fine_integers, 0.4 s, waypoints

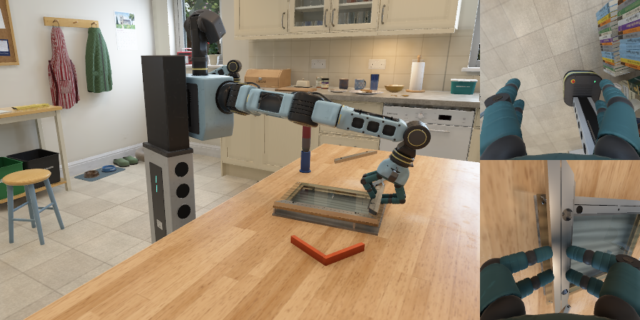R 195 -705 66, -18 34 -92, -41 83 38, 14, tips 19 -15 108, 19 15 108, -19 15 108, -19 -15 108. L 423 270 199, 0 0 -100, 0 -100 0, 112, tips 19 66 131, 19 -66 131, -19 -66 131, -19 66 131. Base. Camera -723 -1248 485, 59 76 -28, 79 -61 -1
19459,-70535,6595,6879,-29100,-5714,1419,1857,-1520,10791,1857,1518,10824,-1857,1515,10835,-1857,-1507,10789,42303,26996,19877,-31413,-49,44,11170,1856,6610,13104,1857,-6609,13104,-1857,-6609,13104,-1857,6613,13102,0,0,0

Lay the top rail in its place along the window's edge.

21850,-70022,5722,6766,-29164,-5933,14,1857,-1150,10585,1857,540,10043,-1857,530,9965,-1857,-865,10518,42288,26999,19883,-31418,-51,56,11170,1856,6610,13104,1857,-6609,13104,-1857,-6609,13104,-1857,6613,13102,3,2,2
